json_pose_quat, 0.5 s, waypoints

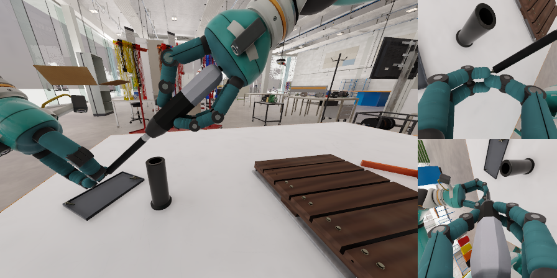R 404 27 229, 1 76 -65, -4 -65 -76, 18, tips 0 -17 144, 12 17 146, -12 19 146. L 397 149 118, 0 -64 -77, -59 -62 52, 0, tips 0 4 129, 12 -4 131, -12 -3 130. Base. Head -4 20. Camera 197 -7 256, 94 -7 -34, -8 -100 0
{"right": {"position": [0.404, 0.027, 0.229], "rotation": [0.419, -0.908, 0.019, 0.004], "gripper": 0.018, "thumb": [0.000, -0.017, 0.144], "index": [0.012, 0.017, 0.146], "middle": [-0.012, 0.019, 0.146]}, "left": {"position": [0.397, 0.149, 0.118], "rotation": [0.325, 0.893, -0.291, 0.107], "gripper": 0.000, "thumb": [0.000, 0.004, 0.129], "index": [0.012, -0.004, 0.131], "middle": [-0.012, -0.003, 0.130]}, "base": [0.000, 0.000, 0.000], "head": [-0.076, 0.348]}

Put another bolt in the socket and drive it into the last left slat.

{"right": {"position": [0.406, 0.028, 0.229], "rotation": [0.396, -0.877, 0.249, 0.111], "gripper": 0.003, "thumb": [0.000, 0.009, 0.131], "index": [0.012, -0.006, 0.135], "middle": [-0.012, -0.004, 0.136]}, "left": {"position": [0.396, 0.148, 0.119], "rotation": [0.326, 0.893, -0.292, 0.107], "thumb": [0.000, 0.000, 0.126], "index": [0.012, 0.000, 0.128], "middle": [-0.012, 0.000, 0.128]}, "head": [-0.074, 0.348]}
